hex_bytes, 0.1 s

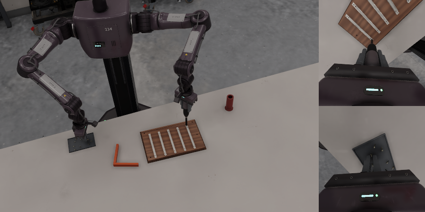R -523 1547 1156, -1 100 0, -7 0 -100, 7. L 44 1393 1215, 0 100 0, -79 0 62, 32. Base. Camera 2324, -5 75 66, 100 7 0

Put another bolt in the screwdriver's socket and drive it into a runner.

7FA800811800800800ECB800800800800800800FFF800800800
